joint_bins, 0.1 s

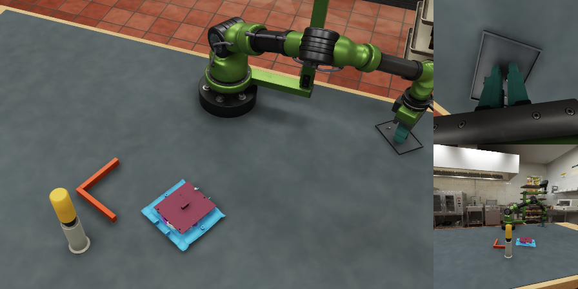R joints -56 62 58 85 -77 76 -147, -9 495 15, 0 0 -100, 94 -34 0, 12. Camera 990 333 993, -61 -23 -76, -35 94 0

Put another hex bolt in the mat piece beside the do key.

128 128 128 128 128 128 128 22
